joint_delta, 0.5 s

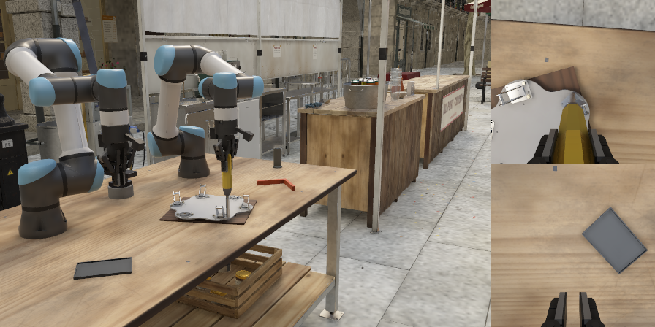R joints -23 -19 122 104 90 -23, 429 -430 232, 0 0 -100, 0 -100 0, 12. L joints 33 28 76 104 90 37, 558 -64 206, 0 -1 -100, 7 -100 1, 29. Camera 1423 -1412 576, -49 84 -23, 86 50 -2

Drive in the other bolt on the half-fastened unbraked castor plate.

L499493480475501499486
